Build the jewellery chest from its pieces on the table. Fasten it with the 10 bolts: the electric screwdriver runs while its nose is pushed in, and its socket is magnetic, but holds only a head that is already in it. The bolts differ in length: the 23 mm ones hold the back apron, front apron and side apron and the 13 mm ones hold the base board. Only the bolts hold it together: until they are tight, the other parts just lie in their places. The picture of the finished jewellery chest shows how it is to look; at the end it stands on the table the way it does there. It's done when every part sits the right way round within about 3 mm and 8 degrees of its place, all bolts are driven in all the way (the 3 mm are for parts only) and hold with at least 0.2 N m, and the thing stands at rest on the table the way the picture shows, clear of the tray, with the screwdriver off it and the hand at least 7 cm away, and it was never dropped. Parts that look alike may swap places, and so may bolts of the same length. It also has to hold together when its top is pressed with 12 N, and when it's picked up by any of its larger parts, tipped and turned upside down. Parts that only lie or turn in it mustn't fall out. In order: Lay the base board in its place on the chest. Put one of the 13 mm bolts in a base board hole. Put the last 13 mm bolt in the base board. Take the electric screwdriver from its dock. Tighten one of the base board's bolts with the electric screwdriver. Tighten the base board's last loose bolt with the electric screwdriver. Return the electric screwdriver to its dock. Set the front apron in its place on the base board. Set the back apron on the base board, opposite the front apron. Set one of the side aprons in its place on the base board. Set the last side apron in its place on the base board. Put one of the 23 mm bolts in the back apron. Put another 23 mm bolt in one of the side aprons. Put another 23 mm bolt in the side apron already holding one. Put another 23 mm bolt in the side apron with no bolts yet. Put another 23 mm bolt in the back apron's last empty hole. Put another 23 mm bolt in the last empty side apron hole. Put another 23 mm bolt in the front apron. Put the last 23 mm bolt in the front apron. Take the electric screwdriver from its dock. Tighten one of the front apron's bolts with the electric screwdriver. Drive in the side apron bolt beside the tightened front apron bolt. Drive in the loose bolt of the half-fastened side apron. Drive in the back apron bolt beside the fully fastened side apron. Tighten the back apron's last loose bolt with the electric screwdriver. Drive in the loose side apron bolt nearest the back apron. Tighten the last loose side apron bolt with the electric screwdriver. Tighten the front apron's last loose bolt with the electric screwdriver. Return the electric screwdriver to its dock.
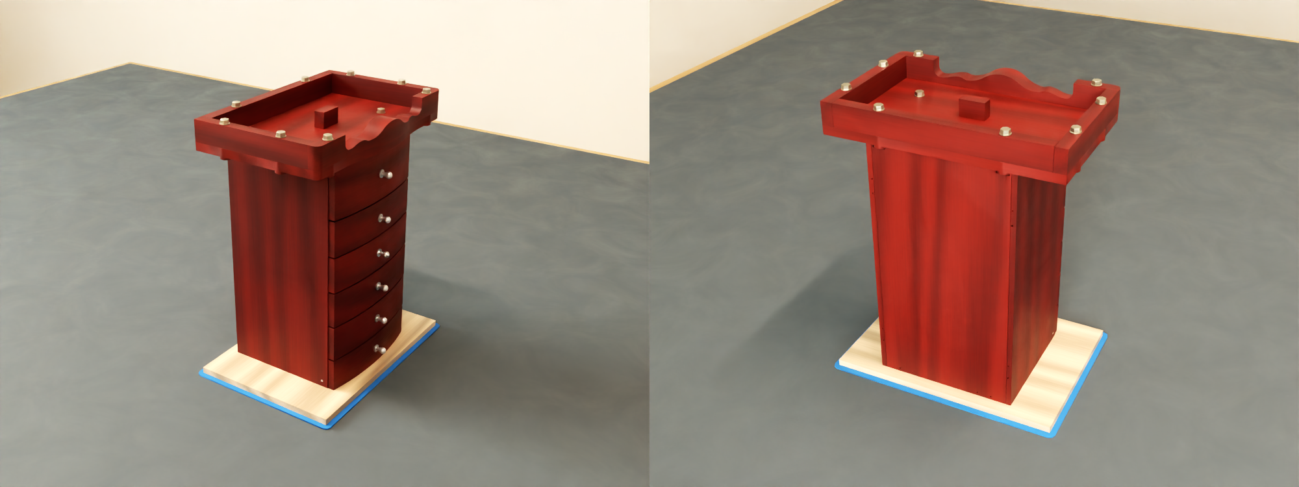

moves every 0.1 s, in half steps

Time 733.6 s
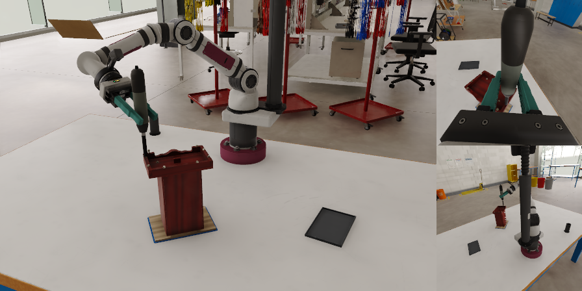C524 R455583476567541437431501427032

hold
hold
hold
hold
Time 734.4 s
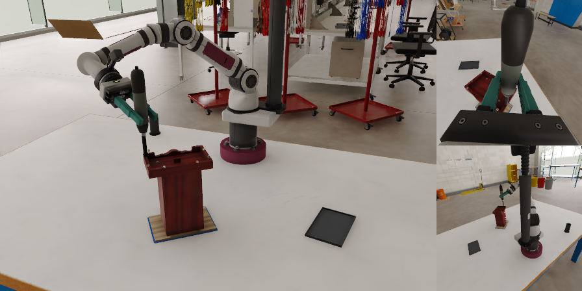C524 R455583476567541437431501427032

hold
hold
hold
hold
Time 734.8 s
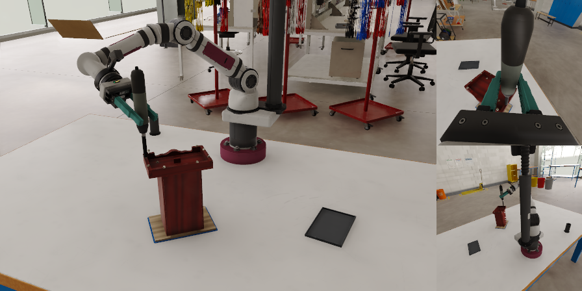C524 R455583476567541437431501427032

R500512500
hold
hold
hold
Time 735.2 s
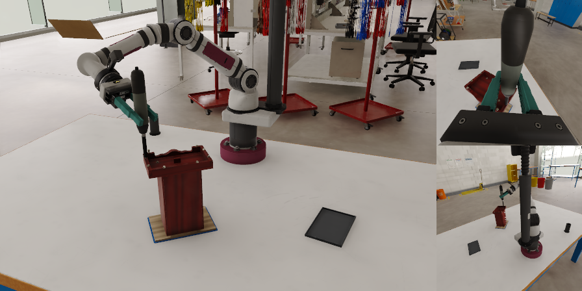C524 R455584476567540437431501427032

hold
hold
hold
hold
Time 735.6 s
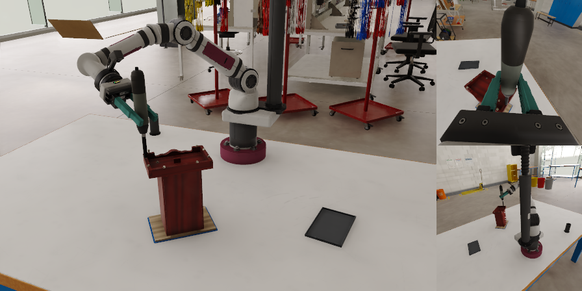C524 R455584476567541437431501427032

hold
hold
R500510498
hold
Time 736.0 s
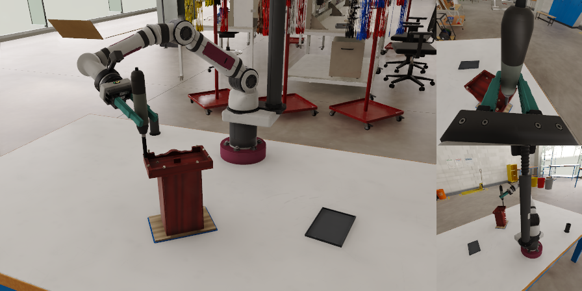C524 R455584476567541438431501427032

R502510500
hold
R500510500
hold
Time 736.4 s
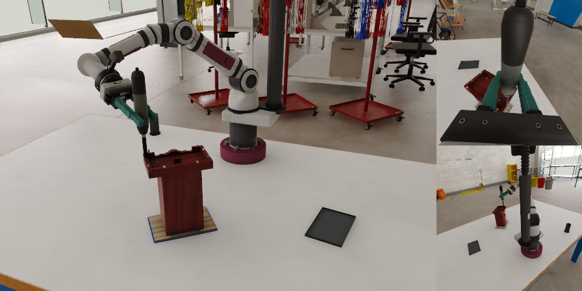C524 R455584476567541438431501427032

R500510500
R500512500
hold
hold
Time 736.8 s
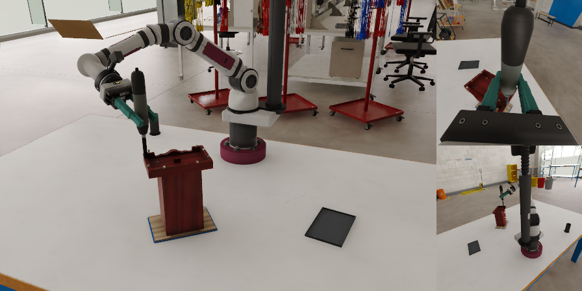C524 R455584476567541437431501427032

hold
hold
hold
hold
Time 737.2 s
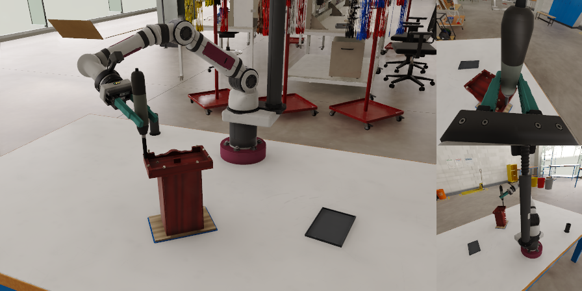C524 R455584476567541437431501427032

hold
hold
R500512500
hold
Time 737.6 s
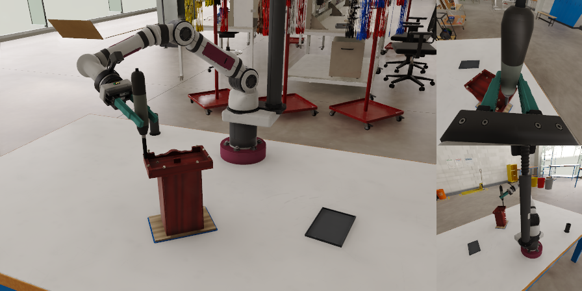C524 R455584476567541438432501427032

hold
hold
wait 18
R502508498
R502506498
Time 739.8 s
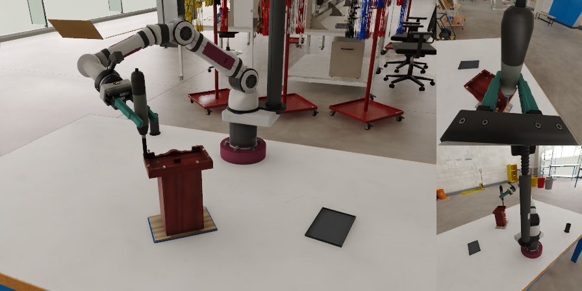C524 R455584476567541438431501427032

R500498500
R500490500
R502482504
R501474510
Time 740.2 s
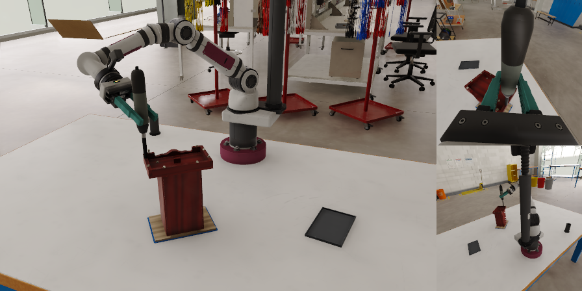C524 R455583476567541438431500427032

R501474524
R502484538
R504494535
R504502523
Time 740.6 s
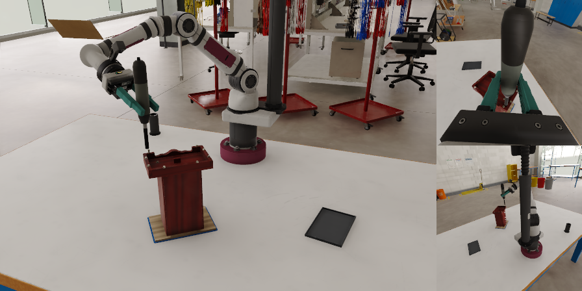C524 R456579482566541437431500428032

R501504510
R500502504
hold
hold
hold
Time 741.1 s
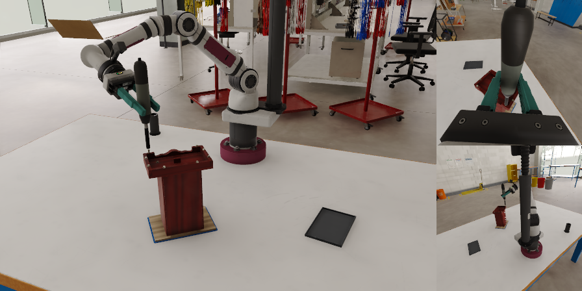C524 R456580483567541438431501427032

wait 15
R500504500
R502508500
R502512500
R502512500
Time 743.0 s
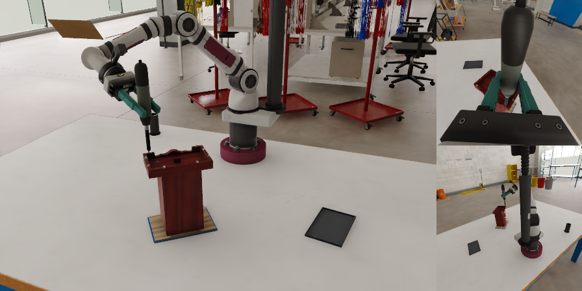C524 R456581483567541438431501427032

R500514500
R500512500
R500510500
hold
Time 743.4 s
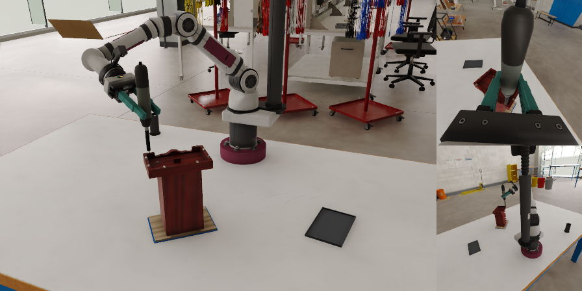C524 R456582483567541438431501427032

R500508500
R500508500
R500510500
hold
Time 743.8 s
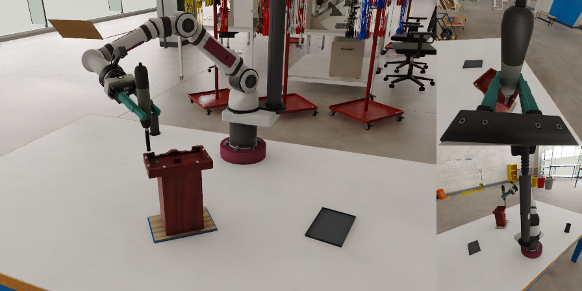C524 R456583483567541438431501427032

hold
R502510500
hold
hold
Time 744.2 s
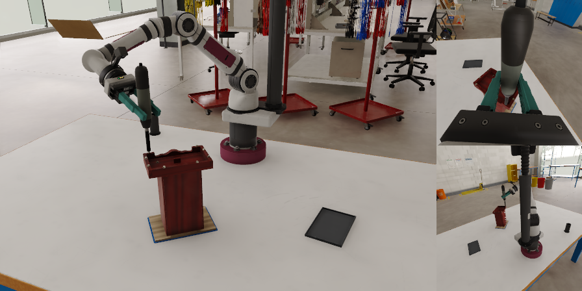C524 R456583484566541437431500427032

R500510500
R500512500
hold
hold
